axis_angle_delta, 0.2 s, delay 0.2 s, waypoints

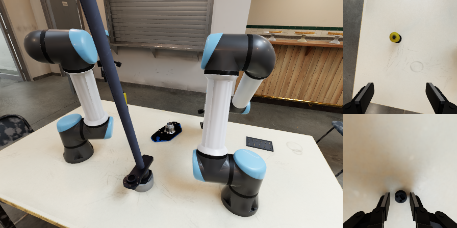R 503 -213 30, 5 1 -100, 82 -58 3, 36. L 471 471 302, 0 1 -100, -97 -26 -1, 85. Camera -506 -309 682, 83 28 -48, 33 -94 1

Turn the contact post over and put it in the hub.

right position: 0.0 0.0 0.0; gripper: 2.6
left position: 0.0 0.0 0.0; rotation: -0.68 0.31 -0.67 0.2
